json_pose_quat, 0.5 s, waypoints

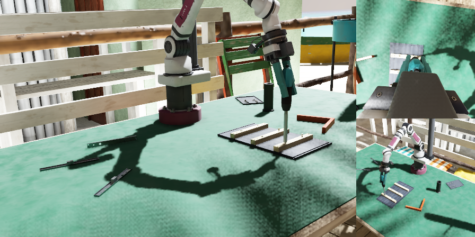R 516 5 177, 34 0 -94, 1 -100 0, 27. Camera 1165 -850 396, -78 56 -26, 60 80 -5
{"arm": {"position": [0.516, 0.005, 0.177], "rotation": [0.000, -0.985, -0.005, -0.170], "gripper": 0.027}}

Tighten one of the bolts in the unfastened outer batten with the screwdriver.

{"arm": {"position": [0.515, 0.003, 0.173], "rotation": [-0.002, -0.986, -0.004, -0.168], "gripper": 0.000}}
